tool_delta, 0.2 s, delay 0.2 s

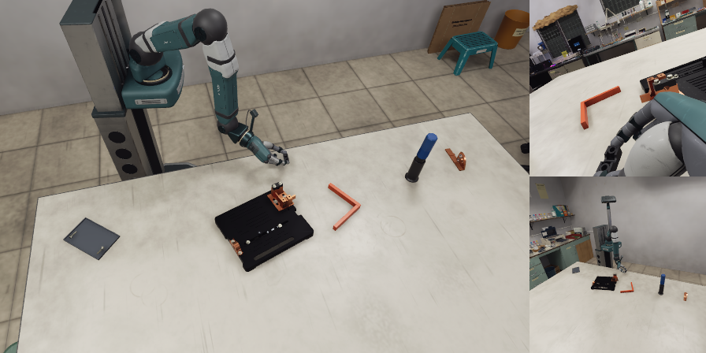R 76 993 929, 87 47 13, 15 0 -99, 19, tips 16 22 125, 16 68 125, 7 45 64. Base. Camera 1047, 0 76 65, 100 0 0

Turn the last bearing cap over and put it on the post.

R489519478498495516485t500508498i501493498m500500500 B500500500
